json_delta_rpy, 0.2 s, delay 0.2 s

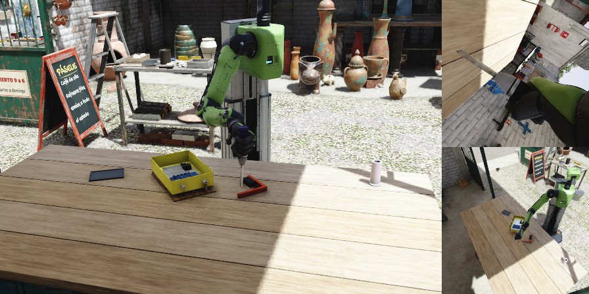R 655 -536 1015, 52 -85 -9, 84 53 -13, 0, tips 36 63 103, 20 35 71, 6 34 70, -9 30 66. Base. Camera 1873 -1265 1590, -81 45 -37, 50 87 -3

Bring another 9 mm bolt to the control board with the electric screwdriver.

{"arm": {"position": {"x": -15.2, "y": 34.0, "z": -1.9}, "rotation": {"roll": -0.6, "pitch": -0.4, "yaw": 3.5}}}
